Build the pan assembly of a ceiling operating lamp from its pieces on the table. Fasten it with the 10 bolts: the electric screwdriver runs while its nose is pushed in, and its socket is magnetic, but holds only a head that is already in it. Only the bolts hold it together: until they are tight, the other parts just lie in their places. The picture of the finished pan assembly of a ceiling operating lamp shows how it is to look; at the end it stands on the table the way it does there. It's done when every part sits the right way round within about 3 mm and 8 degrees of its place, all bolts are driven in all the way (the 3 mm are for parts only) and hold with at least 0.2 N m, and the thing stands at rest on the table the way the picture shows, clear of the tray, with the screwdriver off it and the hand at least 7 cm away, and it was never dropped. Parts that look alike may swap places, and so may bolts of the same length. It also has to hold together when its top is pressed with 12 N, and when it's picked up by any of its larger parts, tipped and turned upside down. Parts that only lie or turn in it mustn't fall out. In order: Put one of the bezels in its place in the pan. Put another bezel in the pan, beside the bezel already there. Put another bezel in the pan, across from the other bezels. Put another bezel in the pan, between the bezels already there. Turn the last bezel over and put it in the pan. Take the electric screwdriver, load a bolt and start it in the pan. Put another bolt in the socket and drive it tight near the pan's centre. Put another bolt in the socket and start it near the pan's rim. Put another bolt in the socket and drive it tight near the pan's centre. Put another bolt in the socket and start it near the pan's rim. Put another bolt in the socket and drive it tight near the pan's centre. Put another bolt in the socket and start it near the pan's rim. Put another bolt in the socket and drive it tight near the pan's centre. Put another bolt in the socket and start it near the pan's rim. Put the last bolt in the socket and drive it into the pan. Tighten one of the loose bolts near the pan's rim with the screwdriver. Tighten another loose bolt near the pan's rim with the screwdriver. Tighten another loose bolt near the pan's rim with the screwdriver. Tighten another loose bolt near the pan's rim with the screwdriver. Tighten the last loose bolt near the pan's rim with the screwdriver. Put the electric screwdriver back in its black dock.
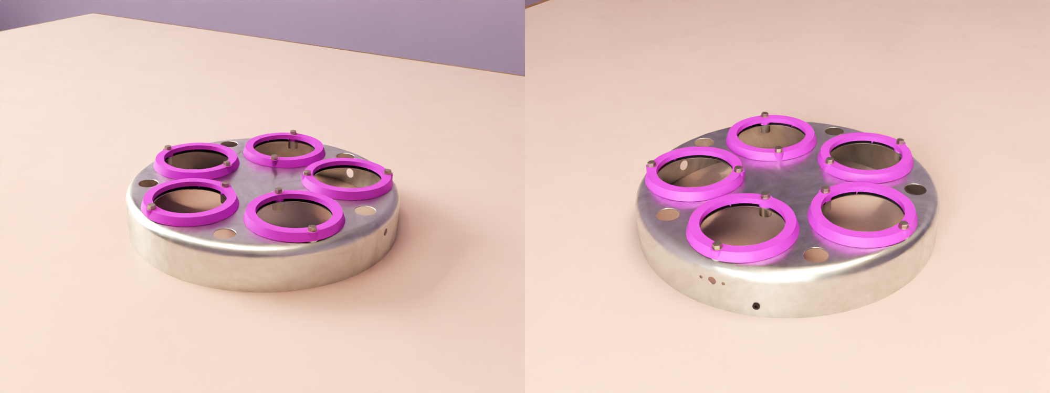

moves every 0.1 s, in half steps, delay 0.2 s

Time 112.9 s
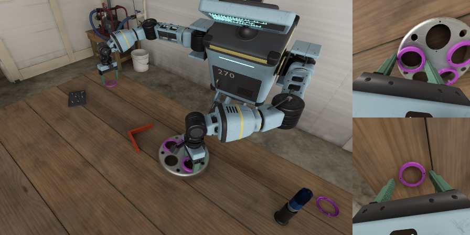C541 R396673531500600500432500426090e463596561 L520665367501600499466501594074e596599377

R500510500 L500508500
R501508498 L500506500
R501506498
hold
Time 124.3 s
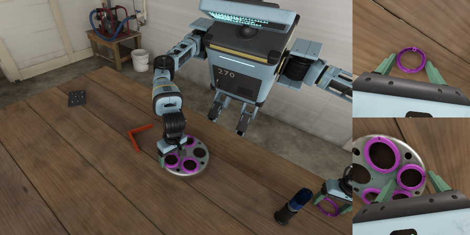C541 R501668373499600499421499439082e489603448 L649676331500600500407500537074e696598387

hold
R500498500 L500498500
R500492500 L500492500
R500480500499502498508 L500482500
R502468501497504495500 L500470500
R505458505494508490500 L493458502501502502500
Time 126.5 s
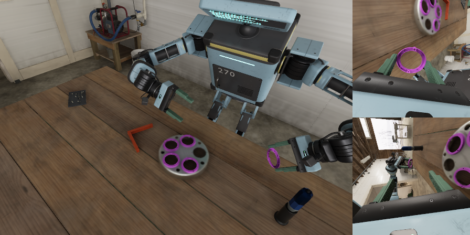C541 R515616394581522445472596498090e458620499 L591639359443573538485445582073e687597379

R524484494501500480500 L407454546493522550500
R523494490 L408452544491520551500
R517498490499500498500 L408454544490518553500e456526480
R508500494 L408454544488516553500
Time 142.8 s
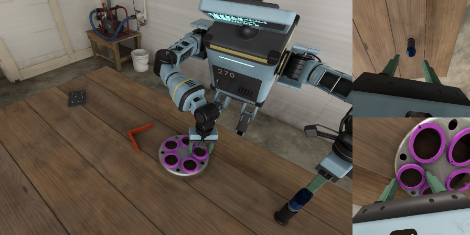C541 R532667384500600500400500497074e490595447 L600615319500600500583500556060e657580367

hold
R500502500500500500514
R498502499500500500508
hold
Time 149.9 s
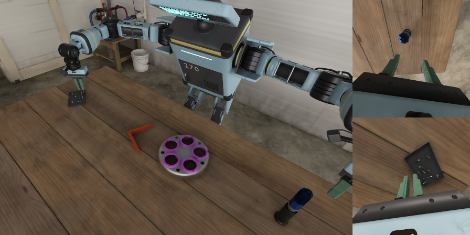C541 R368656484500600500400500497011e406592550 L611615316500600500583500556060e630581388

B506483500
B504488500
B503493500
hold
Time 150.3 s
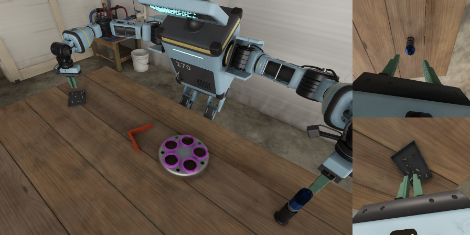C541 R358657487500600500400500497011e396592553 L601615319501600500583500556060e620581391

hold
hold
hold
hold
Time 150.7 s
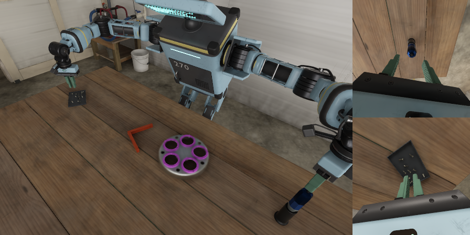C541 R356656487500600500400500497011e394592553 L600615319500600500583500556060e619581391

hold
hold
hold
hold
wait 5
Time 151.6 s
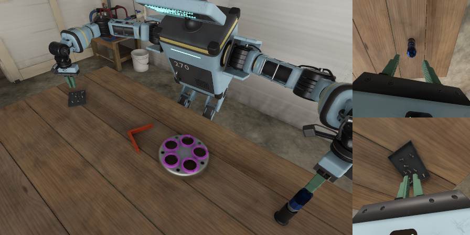C541 R356656487500600500400500497011e394592553 L600615320500600500583500556060e619581391

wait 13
R500496500 L500504500
R500490500 L502508501
R501484498500504500500 L502518499
R502482499500512500500 L502528499
R505484495500522500500 L502540501
R508486494500536500500 L504550501
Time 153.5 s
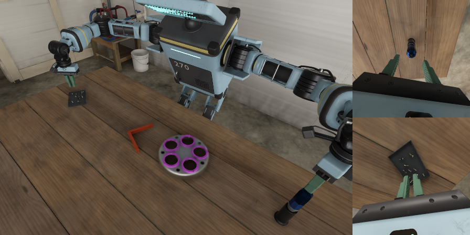C541 R357654487500600500400500498011e394591553 L600617319500600500583500556060e619582391

R509494488500550500500 L502554501
R512506487500564500500 L502554501
R514516485500574500500 L500550500
R517520484500580500500 L498540499
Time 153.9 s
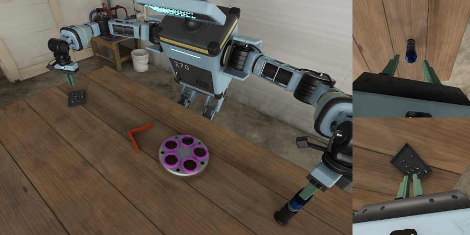C541 R358652485500600500403500524011e394591553 L601627320500600500583500556060e622586392

R517524484500584500500e499500489 L498528499
R516524486500584500500 L500520500
R516526486500580500500 L500512500
R516528488500576500500
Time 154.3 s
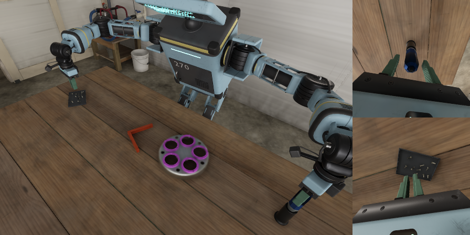C541 R361656482500600500432500574011e394592551 L600636320501600500583499556060e623589393

R512526487500566500500
R509532490500554500500
R506536491500538500500e498504491
R505538495500522500500
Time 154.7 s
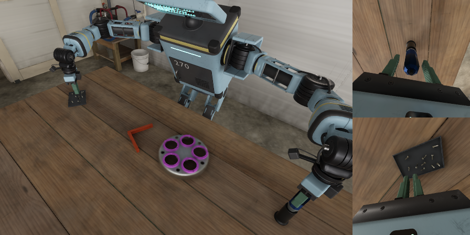C541 R364661479500600500482500598011e393593549 L600638320500600500583500556060e623589393

R503534497500512500500
R500530500
R499524502
R500516500
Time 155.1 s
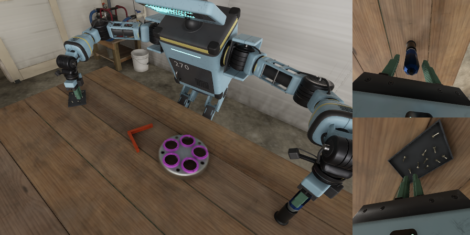C541 R366669478500600500502500600011e393595547 L600638319500600500583500556060e623589393

hold
R500504500
hold
hold
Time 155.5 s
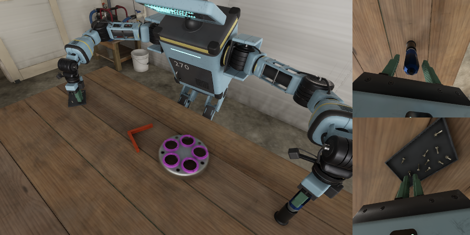C541 R366673478500600500502500600011e393596546 L600638319500600500583500556060e623589393

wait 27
R500502500 L500504500
R501508498 L500514500
R501512496499502502500 L500522500
R501510498 L502524501
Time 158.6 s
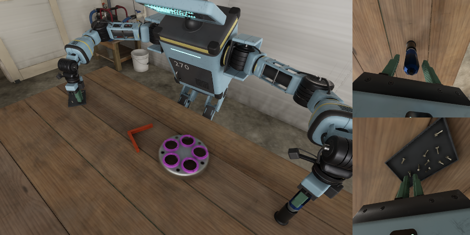C541 R366673478500600500502500600011e393596546 L600638319500600500583500556060e623589393

R500508500 L502518501
R500506500 L500512500
hold
L498504499
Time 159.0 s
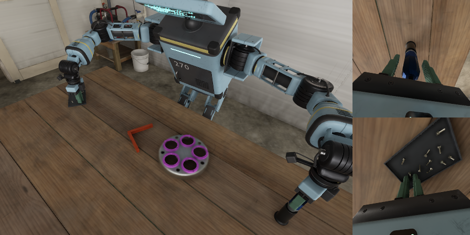C541 R366675477499600500503500600011e393597545 L601643320500600500583500556060e623591393

hold
hold
hold
hold
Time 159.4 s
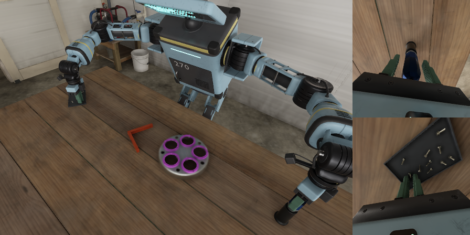C541 R366676477499600500503500600011e393597545 L600644320500600500583500556060e623591393

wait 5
R500504500500500500489 L501500498500502500460
L501500498500502500460
L500500500500500500460
L500500500500500500462
hold
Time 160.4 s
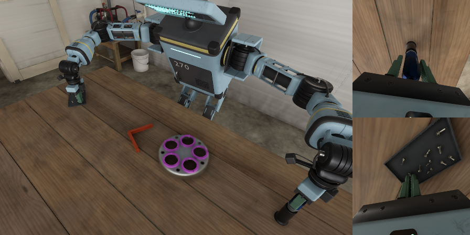C541 R366676477499600500503500600002e393597545 L601644319500600500583500556037e623591393

hold
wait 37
R500500500 L500496500
R500494500 L500488500
R501482498498498499500 L500472500
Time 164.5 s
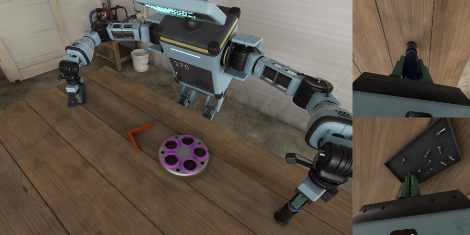C541 R366676477499600500503500600002e393597545 L601643319500600500583500556033e623591393

R505470497499496498500 L500454500
R515466491499490498500 L499438502
R527464482495480495500 L498424501
R542464472492468492500 L493420504
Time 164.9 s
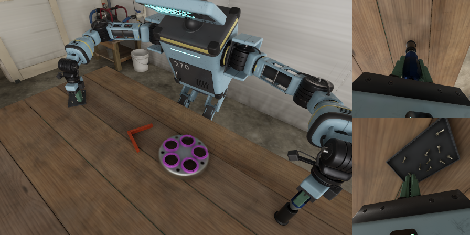C541 R366672477500600499502501600002e393596546 L601638319500600500583500556033e623590393

R559470464490456489500e500488494 L483426510501502502500
R576480456487446486500 L468438521503506505500
R586486446481438485500 L455452532503512505500
R591492445479436486500 L441470545505514505500
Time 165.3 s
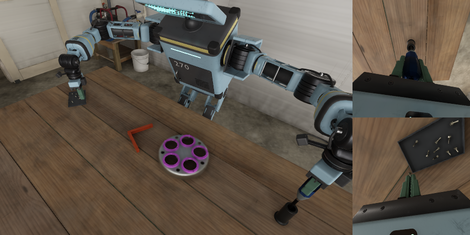C541 R375665471506600495479506598002e393594546 L599623321500600500583500555033e621585392

R593490444474434489500 L425480557506516510500
R593490444471434490500e498504477 L413490562505520512500
R593490444470436490500 L411496564505520512500
R591490443467436491500 L411498564505520512500e500500500
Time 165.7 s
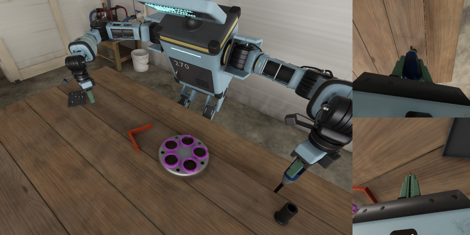C541 R395662459520597486438524575002e392595542 L586615330495600503588503547033e623583393

R591490443464438495500 L409498565505520512500
R591488445464440497500 L408496567505520512500
R593488446461440498500e499514463 L408498567505522512500
R593486446457440499500 L408498567505522514500e482498491
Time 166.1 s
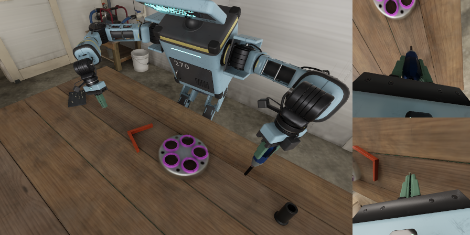C541 R415660447534591476414540530002e392597536 L567615343488599508594509533033e623584393

R593486446456442501500 L408498567505520514500
R591484443454446500500 L408492567503520513500
R593490444452446502500 L408498567503520513500
R591490445451450504500e513526452 L409498565502520515500e467496485
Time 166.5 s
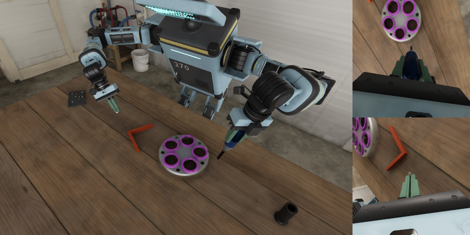C541 R435657435547582468412541477002e392600527 L548614358481597513597517518033e619584391

R586488448451454506500 L409496565502520515500
R578488454453458506500 L409494565502520515500
R563494463461466506500 L411498566502518515500
R547494471470476505500 L411496566500518515500e450496485
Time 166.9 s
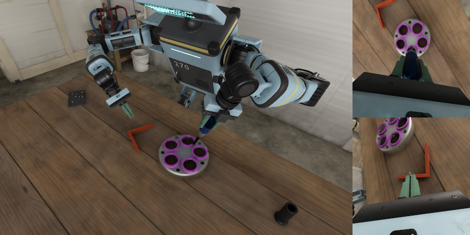C541 R455654423558571460429522433002e395606516 L528614372474595518596526503033e612584388

R532494479479486503500 L411494566500520515500
R519496490487492501500 L411494566500518515500
R507496496 L411496566500518516500e439498488
L416500561498516516500
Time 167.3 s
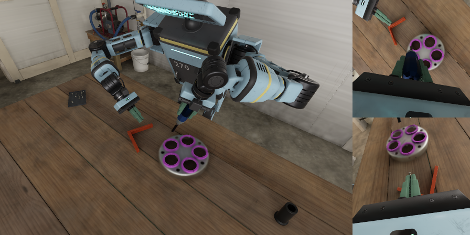C541 R466653416564563457443502418002e398612509 L509614386467592523593536490033e600583384

L424504553499514512500
L439508542499512510500
L455508530500508508500
L472508520500504506500
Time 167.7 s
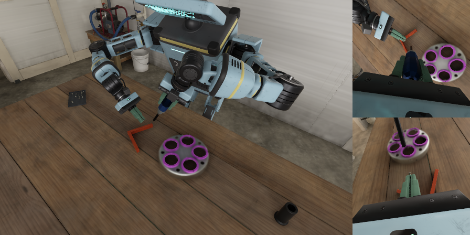C541 R467652415565562456444500417002e398612509 L491614399461588526587545479033e587584382

L485506511
L493504504
hold
hold
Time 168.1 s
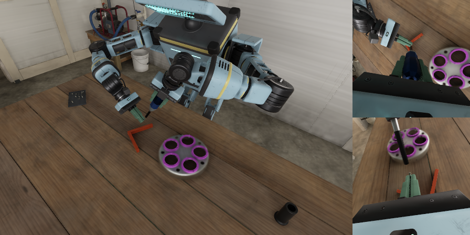C541 R467653415565563456444500417002e398612509 L483616404459587528584548475033e581585381

hold
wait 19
R500496500
R503486497
R507480496
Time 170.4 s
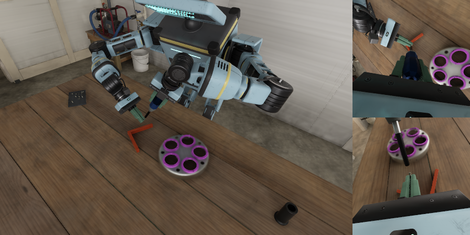C541 R467653415565563456444500417002e398612509 L483617404459587528584548475033e581586381

R509480496
R507484496
R505488497
R502492499
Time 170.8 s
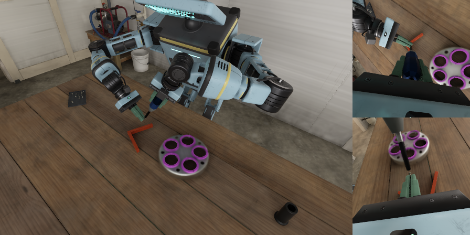C541 R468649415565563456444500417002e398611508 L483617404459587528584548475033e581586381

hold
R502496499
hold
hold
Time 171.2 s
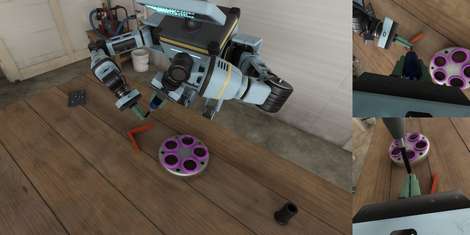C541 R468647414564563456444500417002e398610507 L483616404459587528584548475033e581586381

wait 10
R501500498
hold
hold
hold
R500498500
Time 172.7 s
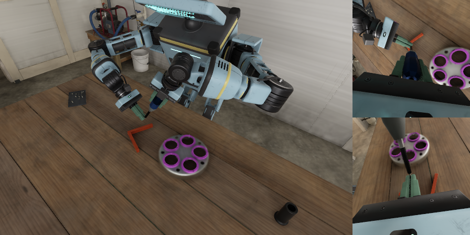C541 R469647414564563456444500417002e399610507 L483616404458587528584548475033e581585381

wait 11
R502498501
R502496501 L499500502507486496500e502492501
Re499492498 L499500502518466488500
L500500500522454485500
R501496498 L500500500524452486500
L500500500524452486500
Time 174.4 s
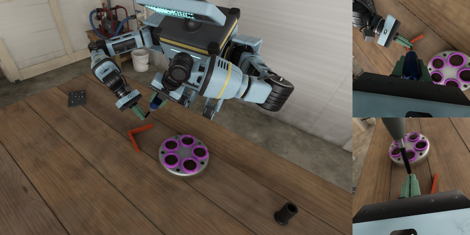C541 R469647414564563456444500417002e398609507 L483616404459587528588546488033e581584381

L500500500522454485500
L499500502515468489500
hold
hold
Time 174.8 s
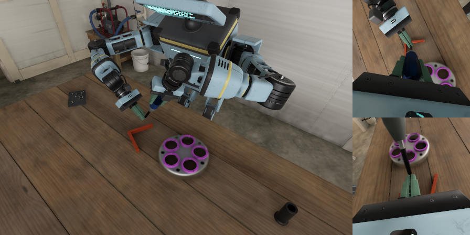C541 R469647414565563456444500417001e398609506 L483617404458586528590534528033e582583381

L500498500500500500500
hold
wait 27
R500500500500500500515
R500500500500500500508
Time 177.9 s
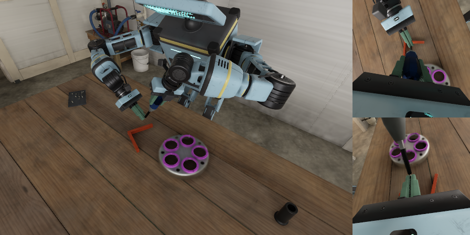C541 R469647414565563456444500417002e398609506 L483617404458587528589532534033e582583382

hold
hold
R499500502500500500510
R495496505 L504494499
